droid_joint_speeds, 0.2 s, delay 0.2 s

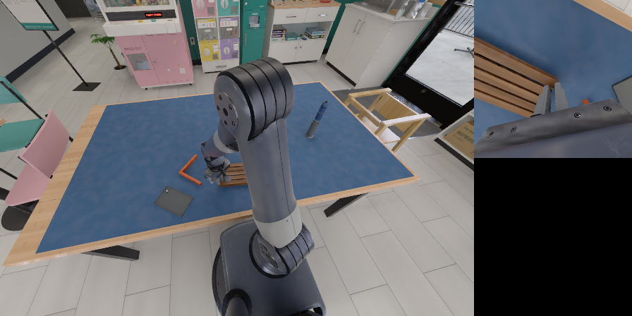R joints -25 32 110 0 37 166, 378 145 40, -1 -1 -100, -62 78 0, 11. Torso joints 430. Base. Camera 13 139 687, 59 -12 -80, -20 -98 0

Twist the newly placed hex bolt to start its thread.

[-0.01, -0.02, 0.03, -0.06, -0.04, -1.26, 0.90, 0.000, 0.000, 0.000, 0.00]
